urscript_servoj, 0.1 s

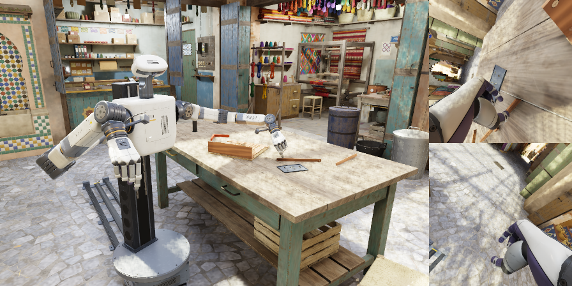R joints 58 65 -25 98 58 -95 30, 561 -460 252, 0 0 -100, 97 -26 0, 21, tips 15 22 125, 15 72 125, 7 43 75, -10 40 66, -21 39 59. L joints -4 75 8 72 110 -61 -94, 494 630 43, 36 23 -91, -55 84 0, 13, tips 15 -27 124, 15 -66 126, 7 -43 74, -10 -40 66, -21 -39 60. Torso joints 584. Base. Camera 1258 -920 609, -61 74 -28, 77 64 -1
servoj([1.0154, 1.1311, -0.4344, 1.7167, 1.0163, -1.6632, 0.5177]) # right
rq_move(200) # right
set_thumb([0.015, 0.022, 0.125]) # right
set_index([0.015, 0.072, 0.125]) # right
set_middle([0.007, 0.043, 0.075]) # right
set_ring([-0.010, 0.040, 0.066]) # right
set_little([-0.021, 0.039, 0.059]) # right
servoj([-0.0612, 1.3073, 0.1369, 1.2533, 1.9150, -1.0679, -1.6493]) # left
rq_move(222) # left
set_thumb([0.015, -0.027, 0.124]) # left
set_index([0.015, -0.066, 0.126]) # left
set_middle([0.007, -0.043, 0.074]) # left
set_ring([-0.010, -0.040, 0.066]) # left
set_little([-0.021, -0.039, 0.060]) # left
set_torso([0.584])
set_base([0.000, 0.000, 0.0000])

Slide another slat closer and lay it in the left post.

servoj([1.0143, 1.1321, -0.4337, 1.7169, 1.0171, -1.6624, 0.5176]) # right
set_ring([-0.010, 0.040, 0.067]) # right
servoj([-0.0777, 1.3249, 0.1639, 1.2660, 1.9202, -1.0792, -1.6317]) # left
rq_move(223) # left
